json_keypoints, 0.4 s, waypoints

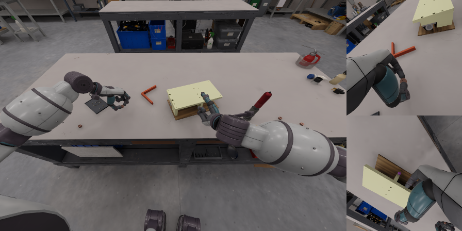R 634 -78 156, 91 42 1, 1 0 -100, 55, tips 21 8 153, 22 112 155, 8 55 93. L 632 387 51, -10 -5 -99, -87 49 7, 4, tips 24 -41 133, 27 -74 135, 9 -56 78. Base. Head 8 54. Camera 215 10 599, 58 8 -81, 14 -99 0
{"right": {"points": [525.5, -128.5, 155.0, 633.9, -78.0, 193.9, 634.9, -78.3, 118.8], "thumb": [21.5, 7.7, 153.1], "index": [21.6, 111.9, 154.8], "middle": [8.3, 54.6, 93.0]}, "left": {"points": [644.9, 392.8, 170.7, 621.8, 392.6, 52.3, 642.9, 380.7, 50.7], "thumb": [24.3, -40.5, 133.1], "index": [26.9, -74.2, 134.9], "middle": [8.6, -56.3, 78.4]}, "base": [0.0, 0.0, 0.000], "head": [0.140, 0.942]}

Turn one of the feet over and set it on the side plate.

{"right": {"points": [527.1, -110.4, 183.5, 641.0, -66.1, 196.4, 633.0, -61.8, 144.3], "thumb": [23.6, 22.4, 135.1], "index": [23.2, 94.6, 138.8], "middle": [8.3, 54.5, 92.9]}, "left": {"points": [667.9, 346.4, 175.8, 610.9, 319.6, 73.1, 628.4, 311.9, 67.3], "thumb": [24.6, -45.1, 131.4], "index": [27.4, -70.2, 133.1], "middle": [8.6, -56.3, 78.3]}, "base": [0.1, 0.0, 0.000], "head": [0.138, 0.942]}
